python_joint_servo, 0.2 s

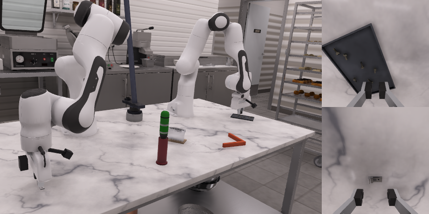R joints 6 40 -41 125 50 33 -158, 483 -690 795, 0 0 -100, 100 -7 0, 42. L joints -28 17 -18 156 32 9 -71, 291 664 800, 0 0 -100, 10 -100 0, 12. Camera 1328 -910 1257, -74 62 -25, 63 77 6
right.servo_j([0.113, 0.702, -0.708, 2.176, 0.879, 0.577, -2.755])
right.gripper.move(0.042)
left.servo_j([-0.483, 0.292, -0.308, 2.721, 0.561, 0.164, -1.234])
left.gripper.move(0.012)

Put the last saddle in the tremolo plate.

left.servo_j([-0.492, 0.298, -0.295, 2.719, 0.573, 0.158, -1.242])
